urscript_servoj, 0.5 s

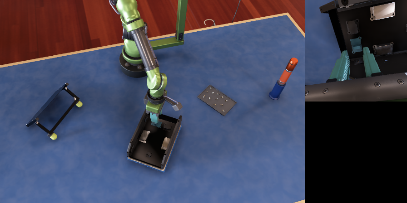R joints 33 22 38 119 -32 52 128, 354 -2 79, 0 0 -100, 81 -58 0, 32. Camera 962 -178 1086, -55 15 -82, 26 97 0
servoj([0.5822, 0.3767, 0.6627, 2.0771, -0.5600, 0.9117, 2.2292])
rq_move(168)

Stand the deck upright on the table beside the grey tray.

servoj([0.6018, 0.3416, 0.6781, 2.0581, -0.5387, 0.9675, 2.1689])
